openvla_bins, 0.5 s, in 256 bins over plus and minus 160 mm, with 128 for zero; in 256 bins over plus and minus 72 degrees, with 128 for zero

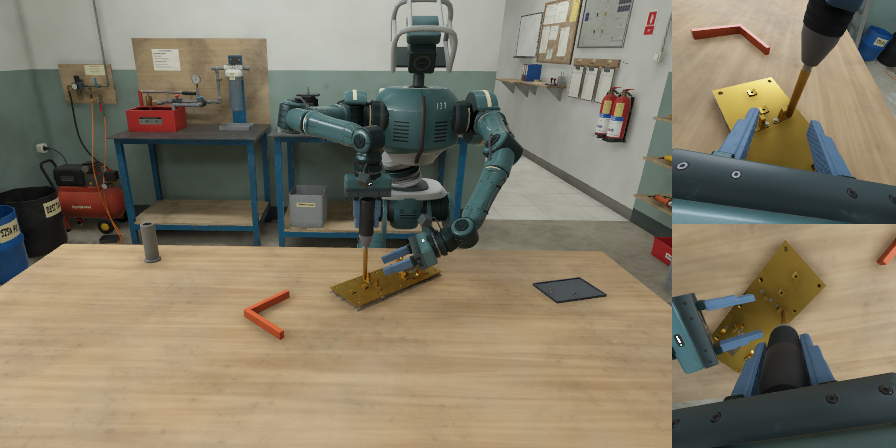R 77 -4 1122, 0 94 35, -100 2 -5, 37. L 134 105 1151, -90 39 19, 4 -37 93, 56. Base. Camera 1347, 0 -93 -37

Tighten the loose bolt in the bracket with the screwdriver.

128 129 129 128 128 128 63 128 128 128 128 128 128 129 128 128 128
